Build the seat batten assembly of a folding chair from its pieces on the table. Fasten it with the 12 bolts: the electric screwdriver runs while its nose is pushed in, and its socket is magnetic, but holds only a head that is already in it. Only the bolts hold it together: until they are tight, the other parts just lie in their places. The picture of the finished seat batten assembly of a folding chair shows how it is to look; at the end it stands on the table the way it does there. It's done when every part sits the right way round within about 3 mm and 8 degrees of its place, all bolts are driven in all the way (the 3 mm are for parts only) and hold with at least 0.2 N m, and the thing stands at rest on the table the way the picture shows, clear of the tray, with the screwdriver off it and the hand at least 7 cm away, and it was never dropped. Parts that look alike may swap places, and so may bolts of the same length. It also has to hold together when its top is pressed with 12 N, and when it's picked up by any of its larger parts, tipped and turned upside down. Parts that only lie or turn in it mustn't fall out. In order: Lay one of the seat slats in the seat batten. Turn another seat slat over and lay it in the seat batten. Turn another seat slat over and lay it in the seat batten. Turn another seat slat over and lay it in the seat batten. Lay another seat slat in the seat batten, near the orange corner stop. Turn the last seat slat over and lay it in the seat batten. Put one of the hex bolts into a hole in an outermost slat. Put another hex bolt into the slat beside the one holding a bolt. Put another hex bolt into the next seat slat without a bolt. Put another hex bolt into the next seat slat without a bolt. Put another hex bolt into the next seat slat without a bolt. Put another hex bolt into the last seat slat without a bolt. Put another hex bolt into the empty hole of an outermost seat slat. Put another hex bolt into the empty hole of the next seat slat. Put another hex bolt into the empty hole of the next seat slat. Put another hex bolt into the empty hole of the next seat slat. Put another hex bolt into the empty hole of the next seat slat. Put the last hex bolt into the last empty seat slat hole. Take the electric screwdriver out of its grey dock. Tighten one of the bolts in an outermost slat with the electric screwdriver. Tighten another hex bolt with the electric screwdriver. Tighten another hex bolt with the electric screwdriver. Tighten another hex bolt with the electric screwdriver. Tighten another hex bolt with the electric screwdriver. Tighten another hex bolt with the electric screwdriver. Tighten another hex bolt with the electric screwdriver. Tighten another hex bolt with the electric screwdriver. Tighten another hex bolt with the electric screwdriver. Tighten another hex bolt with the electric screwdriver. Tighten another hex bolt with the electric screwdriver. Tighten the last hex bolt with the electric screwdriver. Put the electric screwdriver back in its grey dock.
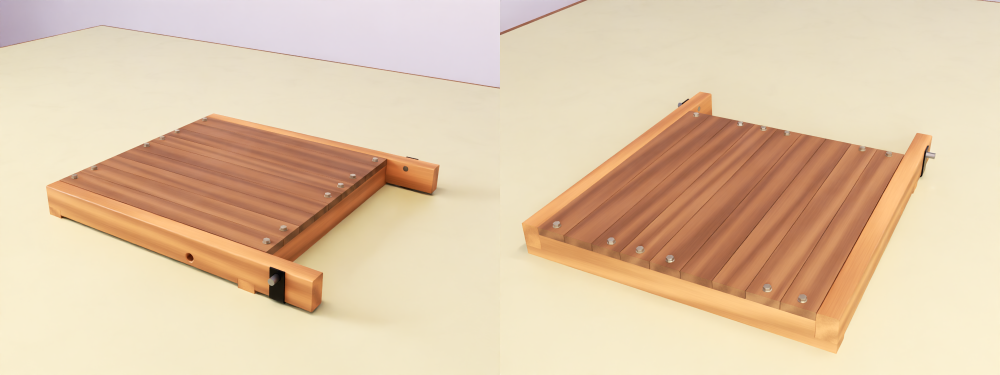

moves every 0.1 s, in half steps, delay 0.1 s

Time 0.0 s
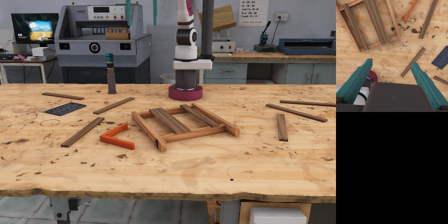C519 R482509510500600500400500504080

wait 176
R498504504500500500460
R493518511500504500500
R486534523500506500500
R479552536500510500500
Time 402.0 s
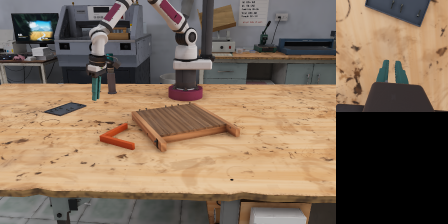C519 R427582527487599507527497596012

R400502539493510488500
R402504538493510488500
R414518535494508490500
R430536528495506491500
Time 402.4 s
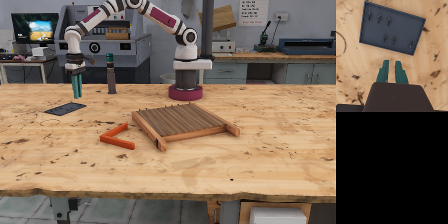C519 R407583535497600503535499594012

R456544517497504495500
R483542506
R496528500
R499512498499500503500
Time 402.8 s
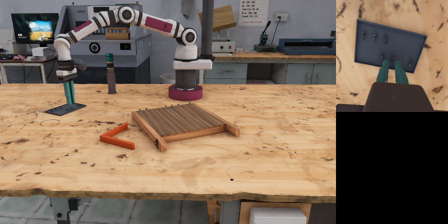C519 R400591538502600501537499593012

hold
R500500500
hold
hold
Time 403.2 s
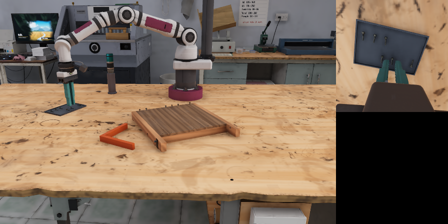C519 R399592538501600500537499593012

hold
hold
hold
hold
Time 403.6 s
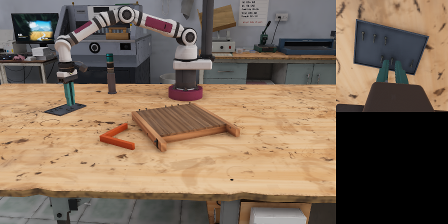C519 R399592538500600500537499593012

hold
hold
hold
hold
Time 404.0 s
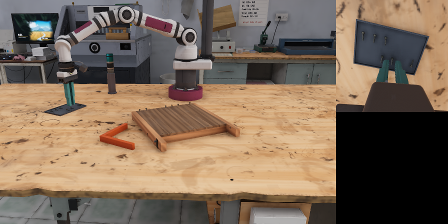C519 R399592538500600500537499593012

hold
hold
hold
hold
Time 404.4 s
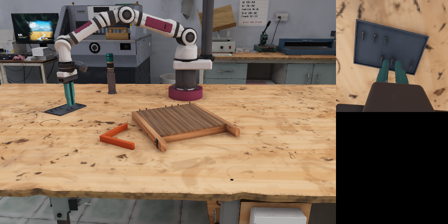C519 R399592538500600500537499593012

hold
hold
hold
hold
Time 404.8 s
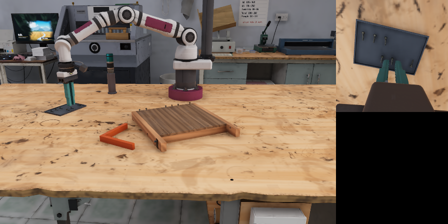C519 R399592538500600500537499593012

hold
hold
hold
hold
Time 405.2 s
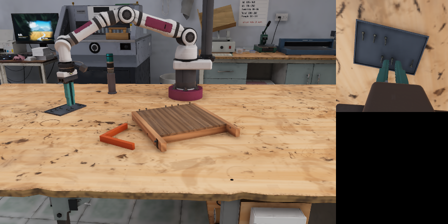C519 R399592538500600500537499593012

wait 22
R500508500
R500518500
R500520500
R498516501
R498512501
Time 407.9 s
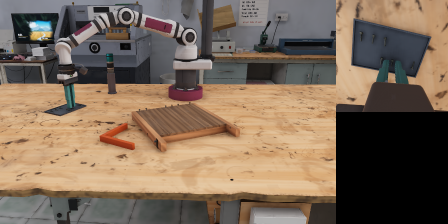C519 R399595538501600500537499593012

R500508500
R500504500
R500502500500500500497
hold
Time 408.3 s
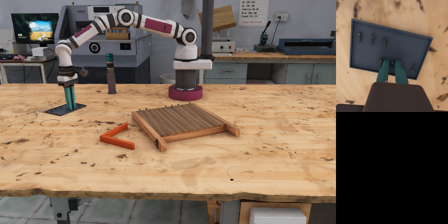C519 R399596538500600500537499593012

hold
R500502500500500500497
hold
hold
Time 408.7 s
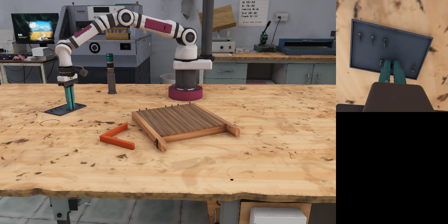C519 R399596538500600500537500593006

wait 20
R501494502
R501474502
R511454496500498500500
R536444486
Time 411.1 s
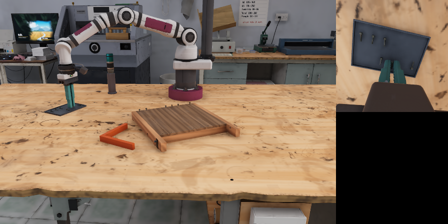C519 R399593538500600500537500593006

R563452476500496500500
R585472470502494499500
R598488465501494497500
R603496462501494497500
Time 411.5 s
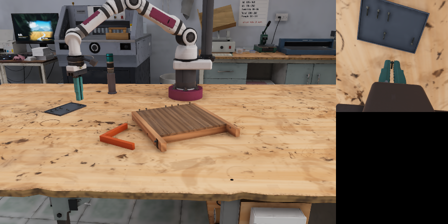C519 R413585533499600501534500594006

R603496462499494498500
R604496463501494497500
R604496463501494497500
R603498462501494497500
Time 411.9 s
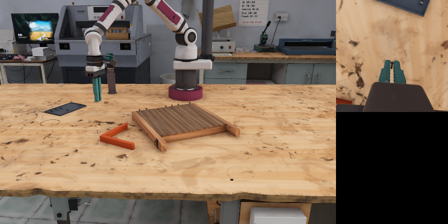C519 R435584525499600501529499596006

R603498462498494497500
R604496463498494497500
R604496463501494497500
R603496462501494497500
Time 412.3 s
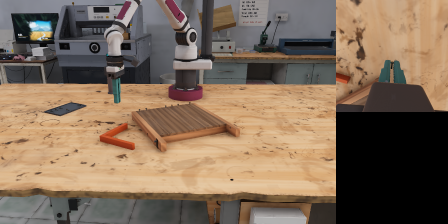C519 R456583517499600500525500597006

R603498462501494497500
R603498462498494497500
R603498462498494497500
R604496463501494497500
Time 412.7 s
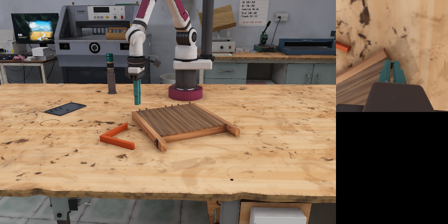C519 R477583509499600501521500598006

R588506468501494497500
R561528477
R537538487498498497500
R516530495
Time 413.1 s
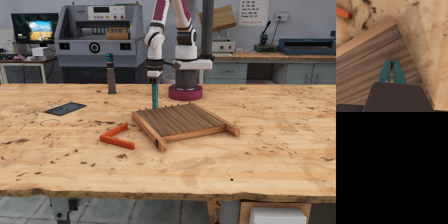C519 R493586504499600501518499598006

R504518500
hold
R500502500500500500506
hold
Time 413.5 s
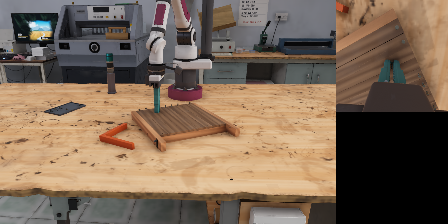C519 R494589504500600501517499598006

R500502496
hold
hold
hold
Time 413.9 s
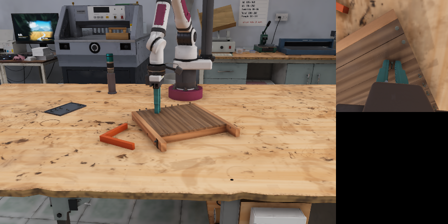C519 R494589504500600501517499598012

hold
hold
hold
hold
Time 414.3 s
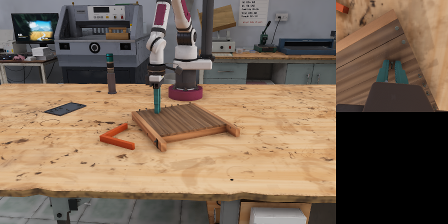C519 R494589504500600501517499598012

hold
hold
hold
hold
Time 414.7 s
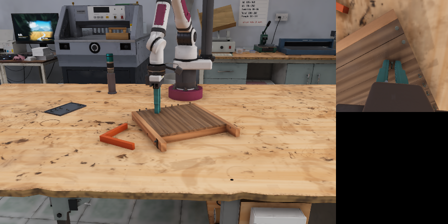C519 R494589504500600501517499598012

hold
hold
hold
hold
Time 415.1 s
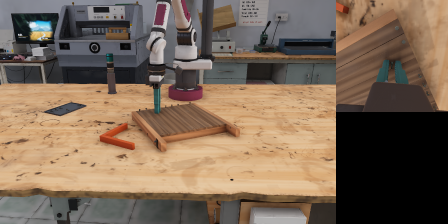C519 R494589504500600501517499598012

hold
hold
hold
hold
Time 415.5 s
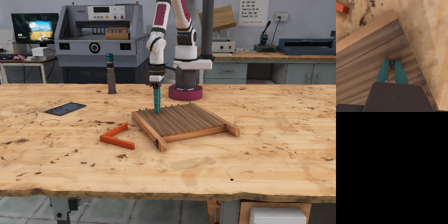C519 R494589504500600501517499598012

hold
hold
hold
hold
hold
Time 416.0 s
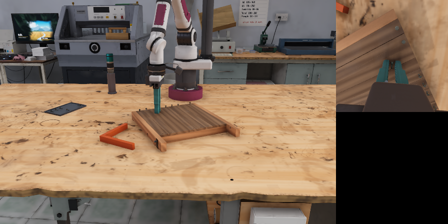C519 R494589504500600501517499598012

R500498500499500498500
R500490500499500494500
R498484501499500487500
R498486501496500477500
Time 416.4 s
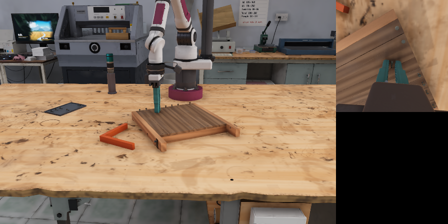C519 R494588504503600500517499598012

R498492501494500471500
R497496499494500466500
R497496499496498465500
R498496501496498465500
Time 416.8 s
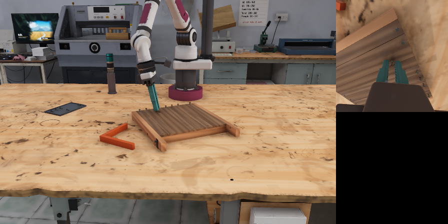C519 R493586504525597496517499599012

R498498501493500465500
R497498499493500465500
R497496499493500465500
R497496499494500466500
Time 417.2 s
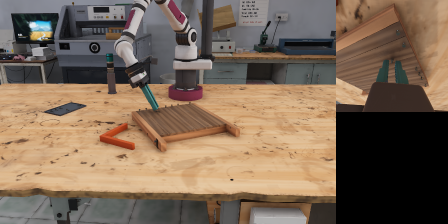C519 R493585504548587493516499599012

R498496501494500466500
R498498501496500465500
R498498501496500465500
R498498501495500468500
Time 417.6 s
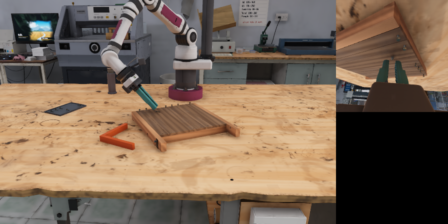C519 R493585504569572490516499599012

R498498501495500473500
R500498500495500480500
R500498500497500488500
R500500500
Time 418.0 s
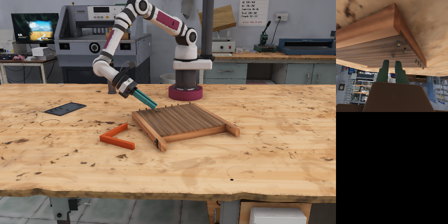C519 R493584504580558488516500599012

hold
hold
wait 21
R504508500
R512518500500502500500
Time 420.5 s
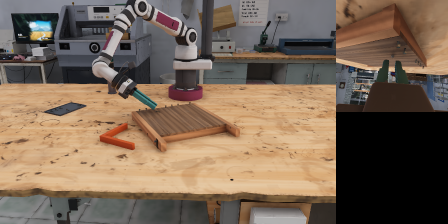C519 R493584504581557488516499599012

R512518500
R504512500
R500508500
R500504500500500500497
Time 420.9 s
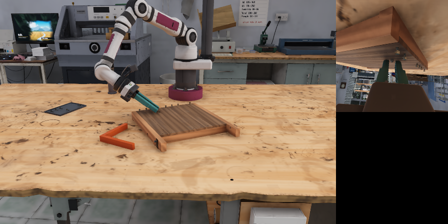C519 R494587504581557487516499599012

R500502500500500500497
hold
R500502500500500500497
hold
